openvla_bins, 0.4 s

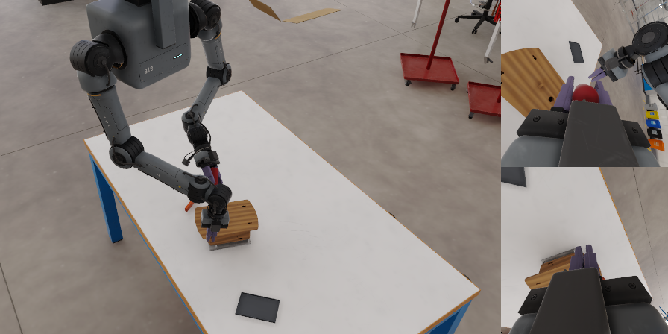R -147 257 1764, -21 74 64, -97 -6 -24, 7. L -135 58 1833, 37 88 -31, -53 -8 -85, 39. Base. Camera 2277, 3 -77 -64

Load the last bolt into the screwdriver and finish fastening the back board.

128 127 129 128 128 128 24 147 102 100 192 176 141 1 128 128 128
